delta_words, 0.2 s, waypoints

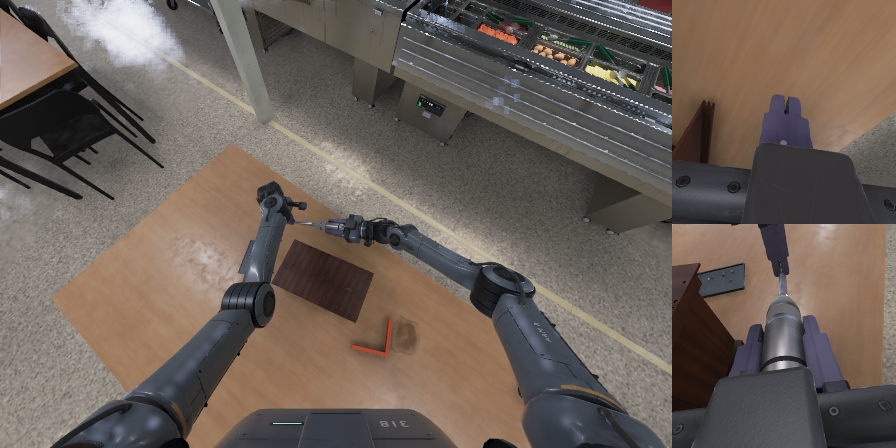R -20 800 312, -89 38 24, 26 0 97, 34. L -187 847 356, 12 99 -3, 26 0 96, 2. Base. Head 0 68. Camera 938, 0 93 38, 100 0 0

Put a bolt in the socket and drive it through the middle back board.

R left 2 up 2 tipaway 0 close 34 L right 1 tipaway 0 close 2
